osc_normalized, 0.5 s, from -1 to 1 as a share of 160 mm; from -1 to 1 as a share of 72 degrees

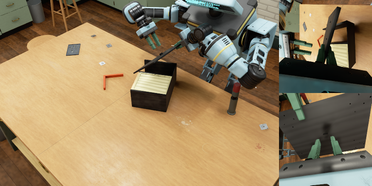R 458 -149 331, 0 68 -73, 100 2 2, 32. L 395 -48 338, 0 -73 -68, -1 68 -73, 7. Base. Camera 1458 784 1210, -50 -55 -67, -70 71 -6

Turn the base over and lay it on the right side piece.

[0.008, 0.088, -0.091, 0.000, 0.000, 0.000, 0.42, 0.000, 0.000, 0.000, 0.000, 0.000, 0.000, 1.00, 0.000, 0.000, 0.000]
